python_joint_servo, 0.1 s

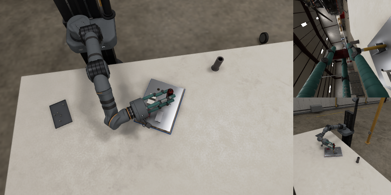R joints -30 21 69 65 47 117 67, 582 441 161, -27 96 1, 48 14 -86, 45. Torso joints 605. Base. Camera 935 288 1002, -40 4 -92, 14 99 -2
arm.servo_j([-0.532, 0.368, 1.200, 1.139, 0.822, 2.036, 1.163])
arm.gripper.move(0.045)
torso.move(0.605)
base.move(0.000, 0.000, 0.000)

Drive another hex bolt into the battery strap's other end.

arm.servo_j([-0.537, 0.375, 1.200, 1.151, 0.828, 2.022, 1.159])
arm.gripper.move(0.030)
